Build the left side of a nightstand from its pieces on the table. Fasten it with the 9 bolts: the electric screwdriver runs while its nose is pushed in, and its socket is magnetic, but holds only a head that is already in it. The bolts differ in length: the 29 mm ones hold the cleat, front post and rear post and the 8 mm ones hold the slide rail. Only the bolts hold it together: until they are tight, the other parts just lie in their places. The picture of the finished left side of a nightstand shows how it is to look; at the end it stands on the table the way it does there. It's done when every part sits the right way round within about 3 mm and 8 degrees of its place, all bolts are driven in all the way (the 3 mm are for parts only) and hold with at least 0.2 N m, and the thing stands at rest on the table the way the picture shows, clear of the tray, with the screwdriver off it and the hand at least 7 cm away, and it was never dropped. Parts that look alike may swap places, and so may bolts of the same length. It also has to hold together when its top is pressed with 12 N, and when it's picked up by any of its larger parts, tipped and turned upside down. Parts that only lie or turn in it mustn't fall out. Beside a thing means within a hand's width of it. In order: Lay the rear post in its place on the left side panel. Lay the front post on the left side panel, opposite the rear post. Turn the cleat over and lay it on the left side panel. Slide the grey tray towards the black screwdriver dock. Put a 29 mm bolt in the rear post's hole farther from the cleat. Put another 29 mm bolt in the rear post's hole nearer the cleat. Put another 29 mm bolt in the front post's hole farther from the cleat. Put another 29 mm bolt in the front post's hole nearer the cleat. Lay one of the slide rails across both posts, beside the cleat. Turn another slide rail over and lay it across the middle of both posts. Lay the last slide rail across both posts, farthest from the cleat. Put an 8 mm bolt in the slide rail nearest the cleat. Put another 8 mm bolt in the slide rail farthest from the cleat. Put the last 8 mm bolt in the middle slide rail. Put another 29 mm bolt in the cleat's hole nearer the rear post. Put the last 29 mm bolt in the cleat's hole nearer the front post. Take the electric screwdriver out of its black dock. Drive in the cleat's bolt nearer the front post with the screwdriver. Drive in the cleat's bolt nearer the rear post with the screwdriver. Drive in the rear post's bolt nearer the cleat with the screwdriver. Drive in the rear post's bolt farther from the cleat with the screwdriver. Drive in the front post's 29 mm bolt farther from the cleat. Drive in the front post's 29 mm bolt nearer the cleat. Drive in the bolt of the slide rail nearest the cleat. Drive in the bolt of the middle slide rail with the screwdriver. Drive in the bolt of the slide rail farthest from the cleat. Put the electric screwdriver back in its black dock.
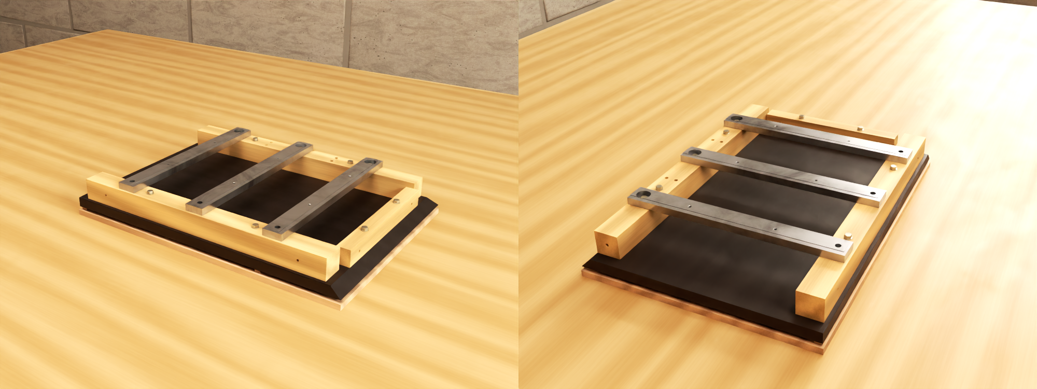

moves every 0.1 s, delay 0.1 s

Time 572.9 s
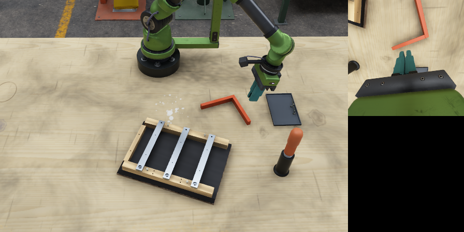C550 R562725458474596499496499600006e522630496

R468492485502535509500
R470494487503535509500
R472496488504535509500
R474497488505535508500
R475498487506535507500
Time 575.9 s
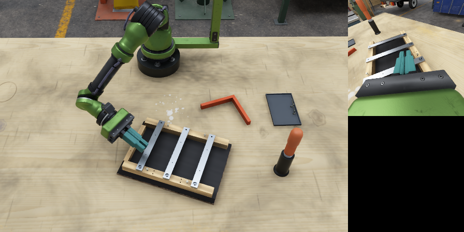C550 R475723405572531438435500424005e482649460

R488503493498512498500
R494501496499506499500
R498500499499502500500
hold
R500500500500500500500
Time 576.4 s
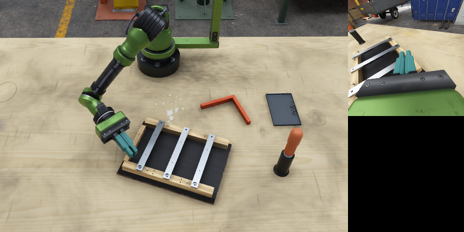C550 R470724402563527427424500435005e483650460

hold
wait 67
R502500498
R504501496
R506503493
R508504490
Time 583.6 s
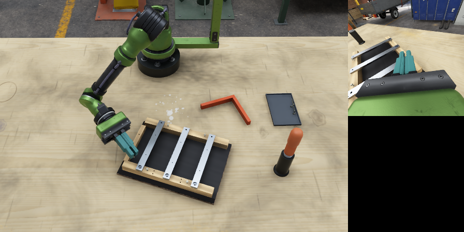C550 R471724401563527427424500435005e484651459

R509505489
R508505489
R506505492
R504505496
R501504498
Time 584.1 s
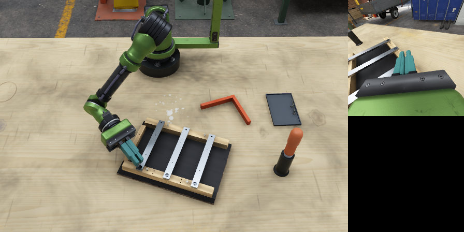C550 R475727396563527427424500435005e487653458

R500504499
R500505500
R500505500
R500504499
hold
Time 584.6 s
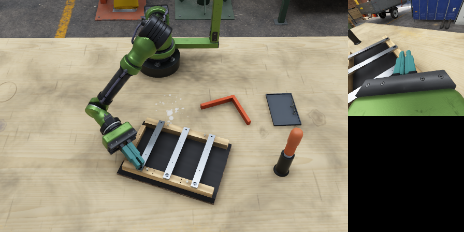C550 R475729395563527427424500435005e487655457

hold
hold
hold
hold
hold
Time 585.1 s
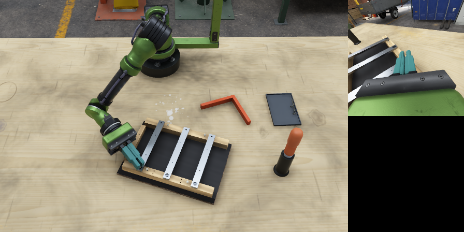C550 R476729395563527427424500435005e487655457

hold
hold
hold
hold
hold
hold
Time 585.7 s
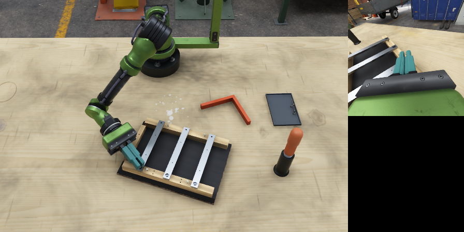C550 R476729395563526427424500435005e487655457

hold
hold
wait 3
R500502500500500500514
R500502500500500500507
hold
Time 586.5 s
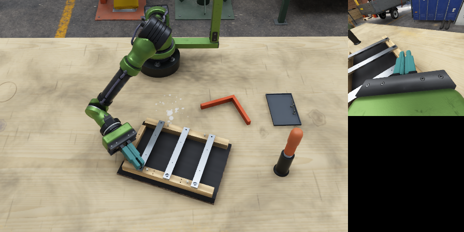C550 R476729395563526427424500435005e486656457

hold
hold
hold
R500502501
hold
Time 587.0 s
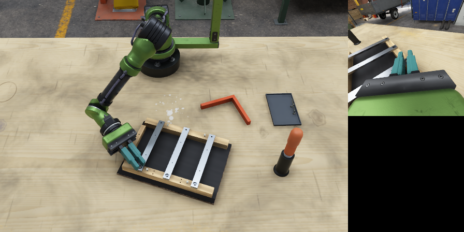C550 R475729395563526426424500435012e486656457

hold
hold
hold
hold
hold
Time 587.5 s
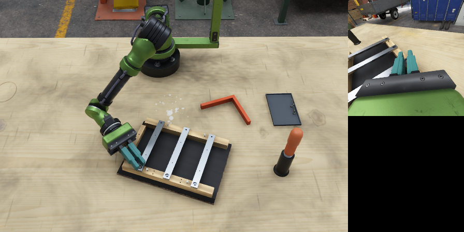C550 R475729395563526426424500435012e486656457

hold
hold
hold
hold
hold
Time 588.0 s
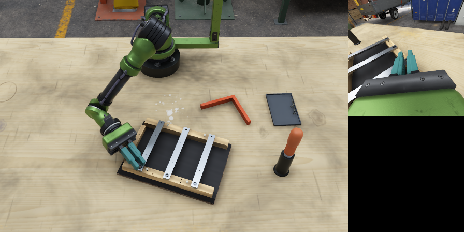C550 R475729395563526426424500435012e486656457

hold
hold
hold
hold
hold
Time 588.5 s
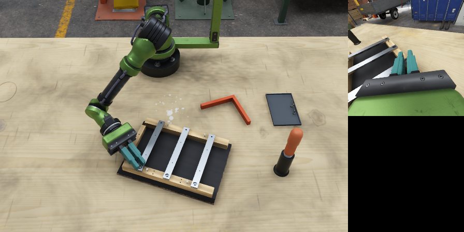C550 R475729395563526426424500435012e486656457

hold
hold
hold
hold
hold
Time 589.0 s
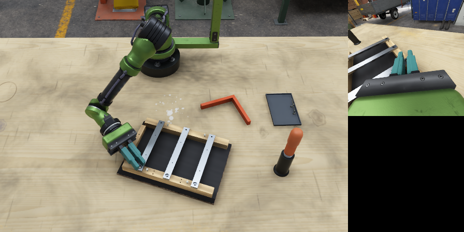C550 R475729395563526426424500435012e486656457

hold
hold
hold
hold
hold
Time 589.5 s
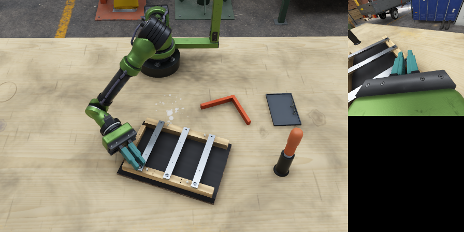C550 R475729395563526426424500435012e486656457

hold
hold
hold
hold
hold
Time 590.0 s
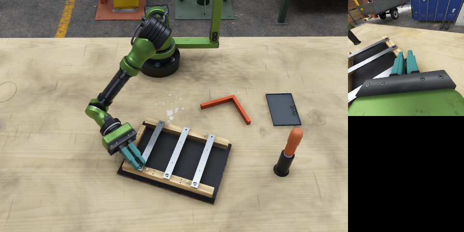C550 R475729395563526426424500435012e486656457

hold
hold
hold
hold
hold
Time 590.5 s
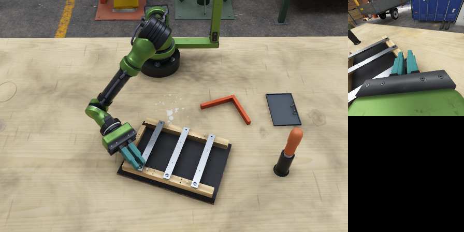C550 R476729395563526426424500435012e486656457

hold
hold
hold
hold
hold
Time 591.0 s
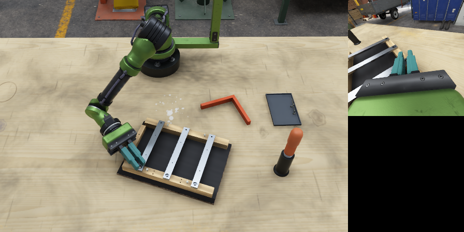C550 R475729395563526426424500435012e486656457

hold
hold
hold
hold
hold
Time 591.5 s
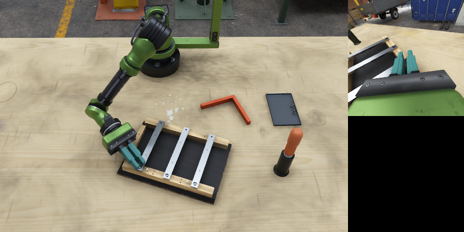C550 R475729395563526426424500435012e486656457

hold
hold
hold
hold
hold
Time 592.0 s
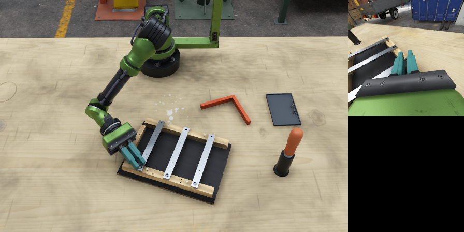C550 R475729395563526426424500435012e486656457

hold
hold
hold
hold
hold
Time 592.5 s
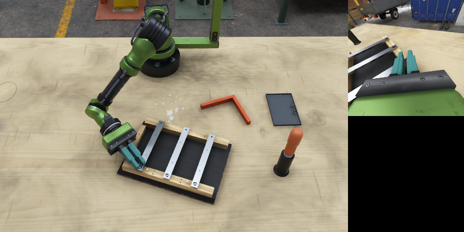C550 R475729395563526426424500435012e486656457

hold
hold
hold
hold
hold
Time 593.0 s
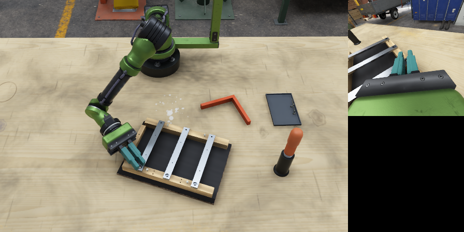C550 R475729395563526426424500435012e486656457

hold
hold
hold
hold
hold
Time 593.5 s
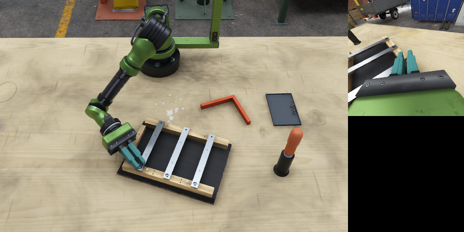C550 R475729395563526426424500435012e486656457

hold
hold
hold
hold
hold
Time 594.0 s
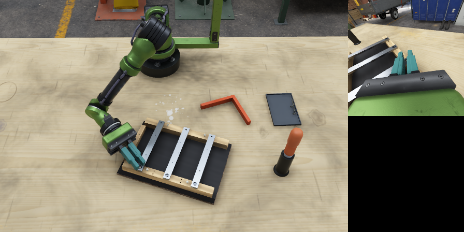C550 R475729395563526426424500435012e486656457

hold
hold
hold
hold
hold
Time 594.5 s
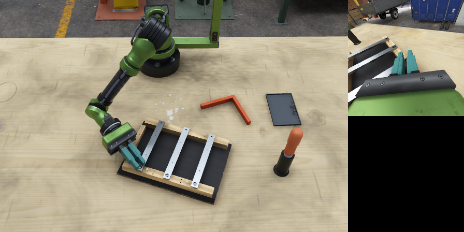C550 R475729395563526426424500435012e486656457

hold
hold
hold
hold
hold
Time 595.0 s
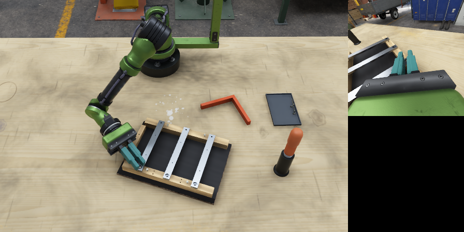C550 R475729395563526426424500435012e486656457

hold
hold
hold
hold
hold
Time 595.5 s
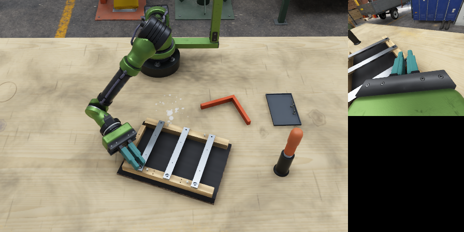C550 R475729395563526426424500435012e486656457

hold
hold
hold
hold
hold
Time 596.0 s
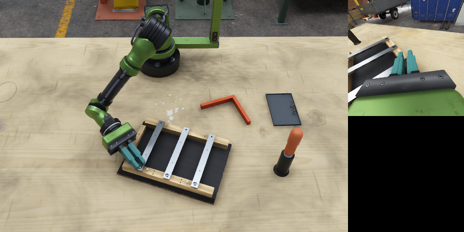C550 R475729395563526426424500435012e486656457

hold
hold
hold
hold
hold
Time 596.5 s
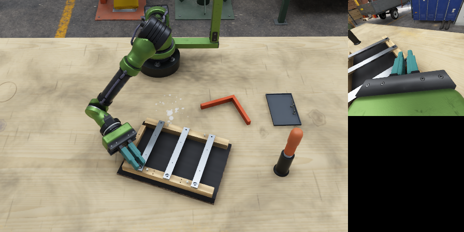C550 R475729395563526426424500435012e486656457

hold
hold
R500500500
R500496500
R501489500
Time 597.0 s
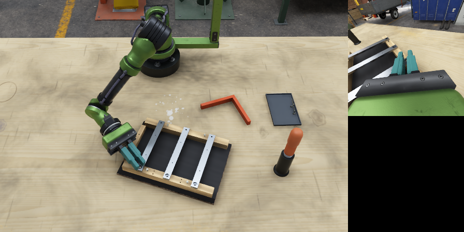C550 R475729395563526427424500435012e486656457

R502482500
R505478503501496501500e507485509
R511477507502491502500
R519479511503484503500
R529485515504476505500
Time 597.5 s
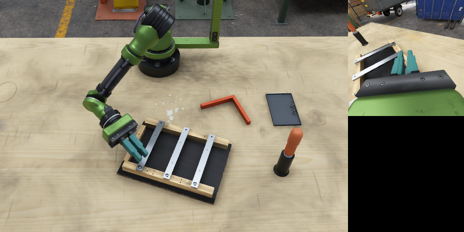C550 R480718398571530436433500426012e489647462

R536491519505469507500
R539493523505465509500
R539494525504464509500
R538494525502464510500
R536495525501463510500e509498502
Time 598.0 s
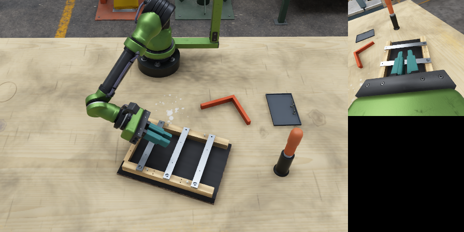C550 R498715409588545483481500402012e489643465

R534496524500463510500
R533497522499464510500
R531497520497464509500
R529499518496463509500
R528500518495463509500
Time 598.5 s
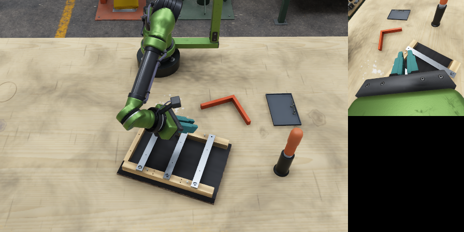C550 R516713421570560537547500412012e495643466

R527501517493464508500
R527500517492464506500e524504503
R526499516492464505500
R526499515491464505500
R525500513491464504500
